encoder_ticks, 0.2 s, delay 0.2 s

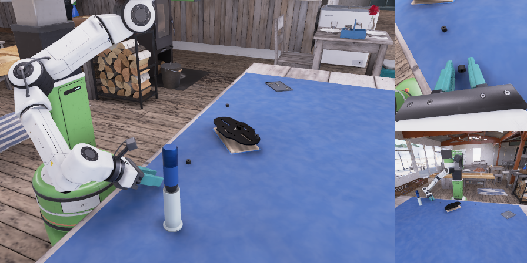R joints 126 68 -124 89 -51 67 -114, 530 -253 23, 44 72 -54, 86 -52 0, 30. Torso joints 401. Base. Camera 951 -876 557, -37 81 -46, 91 41 0
3482,2818,638,3056,1466,2811,749,30,401,0,0,2048

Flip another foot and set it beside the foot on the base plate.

3473,2853,635,3100,1432,2769,800,30,401,0,0,2048
